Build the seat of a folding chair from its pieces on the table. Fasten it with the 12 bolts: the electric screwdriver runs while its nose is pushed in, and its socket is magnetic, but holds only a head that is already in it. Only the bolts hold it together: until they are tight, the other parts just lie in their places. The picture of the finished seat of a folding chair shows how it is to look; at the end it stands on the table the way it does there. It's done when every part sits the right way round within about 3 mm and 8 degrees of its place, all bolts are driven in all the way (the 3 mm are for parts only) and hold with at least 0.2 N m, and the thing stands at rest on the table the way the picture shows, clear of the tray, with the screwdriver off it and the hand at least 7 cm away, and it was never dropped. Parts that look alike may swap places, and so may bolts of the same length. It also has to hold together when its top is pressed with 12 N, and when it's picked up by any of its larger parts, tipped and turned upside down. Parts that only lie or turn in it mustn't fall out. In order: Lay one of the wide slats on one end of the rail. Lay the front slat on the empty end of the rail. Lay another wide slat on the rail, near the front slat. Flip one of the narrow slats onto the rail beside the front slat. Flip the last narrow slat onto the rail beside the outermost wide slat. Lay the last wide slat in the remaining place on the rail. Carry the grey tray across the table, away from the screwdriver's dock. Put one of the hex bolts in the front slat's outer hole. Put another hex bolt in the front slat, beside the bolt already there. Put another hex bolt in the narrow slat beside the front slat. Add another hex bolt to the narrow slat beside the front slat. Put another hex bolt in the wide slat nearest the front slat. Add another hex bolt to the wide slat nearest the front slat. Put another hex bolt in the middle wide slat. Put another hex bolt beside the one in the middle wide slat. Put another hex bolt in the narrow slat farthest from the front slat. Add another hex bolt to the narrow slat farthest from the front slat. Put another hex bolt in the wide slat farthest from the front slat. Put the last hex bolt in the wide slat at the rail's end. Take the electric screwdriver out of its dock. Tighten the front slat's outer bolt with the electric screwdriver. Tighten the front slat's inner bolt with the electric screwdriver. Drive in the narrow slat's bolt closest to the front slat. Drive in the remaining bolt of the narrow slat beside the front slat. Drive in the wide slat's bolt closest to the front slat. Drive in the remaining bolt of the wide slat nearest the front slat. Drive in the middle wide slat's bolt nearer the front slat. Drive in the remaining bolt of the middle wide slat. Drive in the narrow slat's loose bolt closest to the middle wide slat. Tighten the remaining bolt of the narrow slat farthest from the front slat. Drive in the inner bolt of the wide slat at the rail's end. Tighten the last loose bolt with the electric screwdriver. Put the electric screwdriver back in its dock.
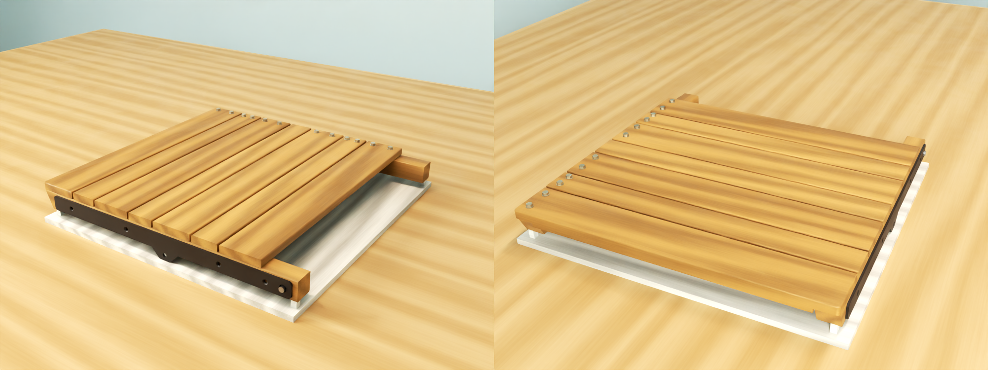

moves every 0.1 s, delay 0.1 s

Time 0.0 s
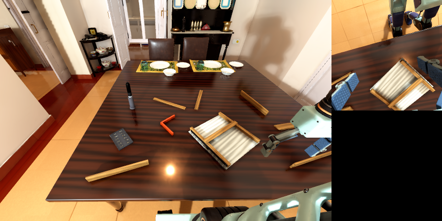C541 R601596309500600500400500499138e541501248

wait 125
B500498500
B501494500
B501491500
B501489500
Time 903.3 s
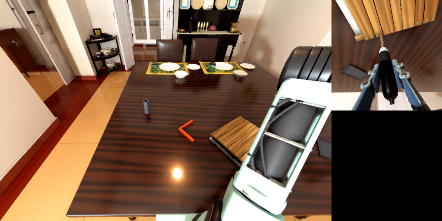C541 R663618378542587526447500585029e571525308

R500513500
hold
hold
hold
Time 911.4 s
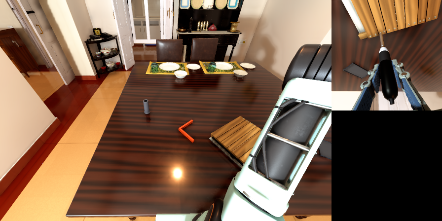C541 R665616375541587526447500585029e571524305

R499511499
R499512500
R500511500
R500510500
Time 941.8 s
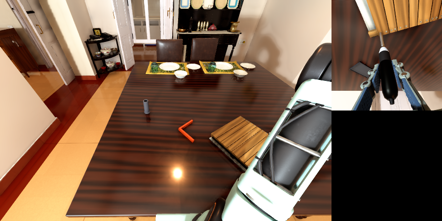C541 R669616366542587526447500585029e572521300

R471482511
R464487514
R462487515
R461486515
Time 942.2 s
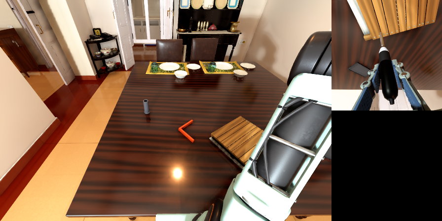C541 R659610370542587526447500585029e565518300

R463487513
R469489512
R477492509
R487495505
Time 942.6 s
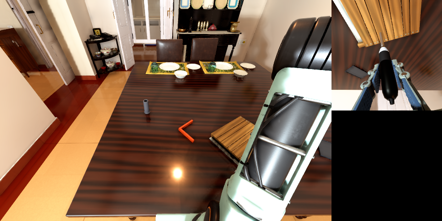C541 R642604376542587526447500585029e554513299

R494498502
R499499500
hold
hold
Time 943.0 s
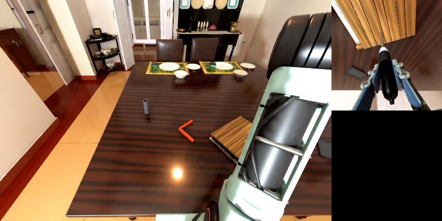C541 R640603377541587526447500585029e553513299

hold
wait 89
R494499502500499500500
R483498506500496500500
R471497511500493500500
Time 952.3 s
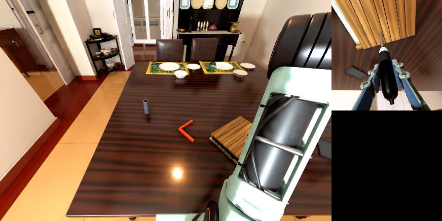C541 R638603378541587526446500584029e552512298

R460496515500490500500
R452497518500488500500
R448496521500487500500
R450496520500487500500
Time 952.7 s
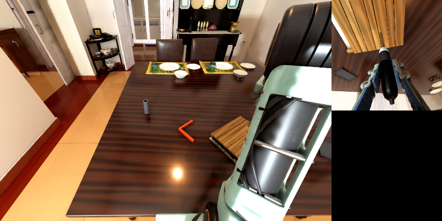C541 R620602385537587533433500574029e546509294

R451497519500487500500
R450496519500487500500
R449497518500487501500
R449497518500488501500
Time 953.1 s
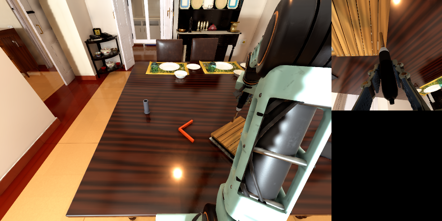C541 R598601393530587539420501560029e541508291

R449497519500488500500
R449497520500487500500
R451497520500487500500
R452496519500487501500
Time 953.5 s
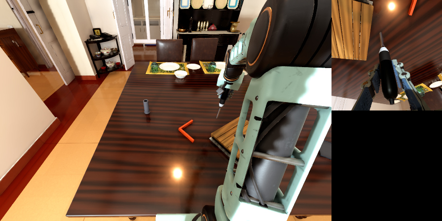C541 R576600401522587544410501544029e538508291

R449496519501487501500
R449496519501487500500
R450496519501487500500
R451497519500488500500
